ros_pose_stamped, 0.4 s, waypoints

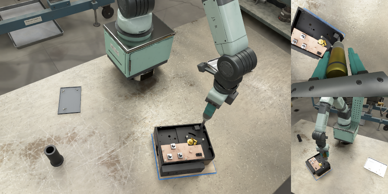R 474 -18 229, -3 9 -100, -27 96 9, 42. Camera 662 -489 829, -46 40 -80, 57 82 8
pose: {position: {x: 0.4743, y: -0.0184, z: 0.2293}, orientation: {x: 0.139, y: -0.989, z: -0.045, w: 0.007}}
gripper: {position: 0.0420}

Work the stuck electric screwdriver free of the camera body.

pose: {position: {x: 0.4738, y: -0.0191, z: 0.2216}, orientation: {x: 0.133, y: -0.990, z: -0.044, w: 0.008}}
